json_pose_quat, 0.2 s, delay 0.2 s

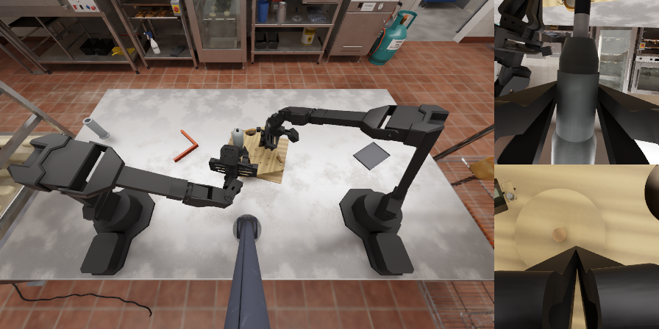R 354 -63 812, 3 34 -94, 100 -9 0, 0. L 245 27 946, 97 -16 -17, 17 99 0, 29. Head 0 60. Camera -93 0 1412, 50 0 -87, 0 -100 0
{"right": {"position": [0.354, -0.063, 0.812], "rotation": [0.118, -0.728, -0.663, -0.129], "gripper": 0.000}, "left": {"position": [0.245, 0.027, 0.946], "rotation": [0.642, 0.064, 0.762, -0.053], "gripper": 0.029}, "head": [0.001, 1.046]}

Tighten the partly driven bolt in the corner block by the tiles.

{"left": {"position": [0.245, 0.027, 0.944], "rotation": [0.642, 0.062, 0.763, -0.053], "gripper": 0.019}}
